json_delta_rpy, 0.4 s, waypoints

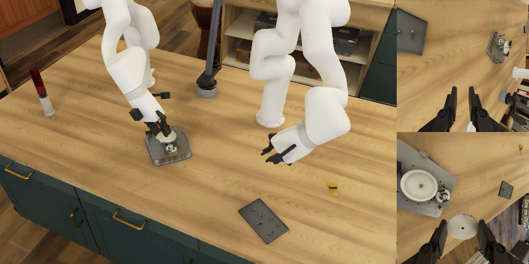R 489 33 932, -1 51 -86, 24 84 50, 54. L 418 415 911, 0 -63 -78, -26 -75 61, 21. Camera 1240 533 1739, -67 -31 -68, -43 90 0

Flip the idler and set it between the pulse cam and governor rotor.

{"right": {"position": {"x": -16.0, "y": -4.2, "z": -13.6}, "rotation": {"roll": -16.5, "pitch": -6.8, "yaw": 26.4}, "grip": 0.51}, "left": {"position": {"x": -23.1, "y": 88.4, "z": -21.7}, "rotation": {"roll": 16.5, "pitch": -7.8, "yaw": -18.1}}}
